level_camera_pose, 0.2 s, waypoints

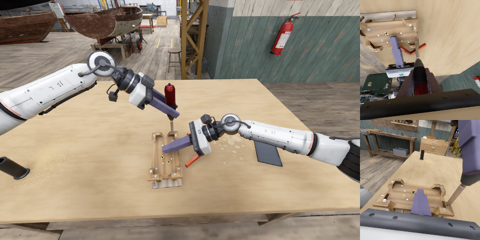R -55 430 292, -89 46 -7, -9 0 100, 0. L -21 304 379, 72 69 12, -17 0 99, 36. Base. Camera 1276, 0 68 73, 100 0 0
R486607323411546493491500600000 L495576345572569512483500599036 B500500500

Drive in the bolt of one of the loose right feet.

R487609323412547492491500600000 L495577345572569512483500599000
